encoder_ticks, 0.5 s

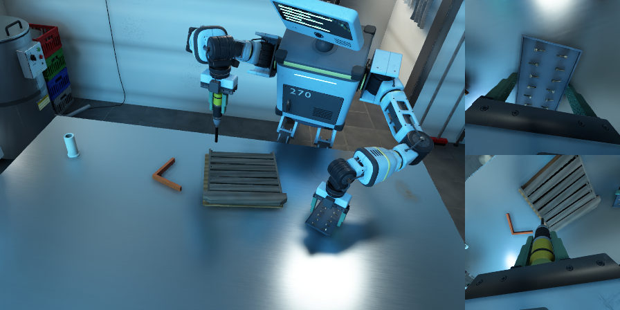R joints 142 39 -90 81 105 -106 43, 560 -260 332, 0 0 -100, 0 100 0, 32. L joints 100 32 -81 84 73 -87 36, 570 187 13, 0 0 -100, 25 97 0, 96. Torso joints 372. Base. Camera 1493 109 937, -74 -24 -63, -36 93 7
3661,2495,1021,2964,3242,840,2539,32,3185,2414,1130,3000,2884,1060,2455,96,372,0,0,2048

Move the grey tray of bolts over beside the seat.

3664,2494,1023,2961,3243,837,2539,15,3196,2417,1109,3000,2895,1075,2458,110,370,0,0,2048
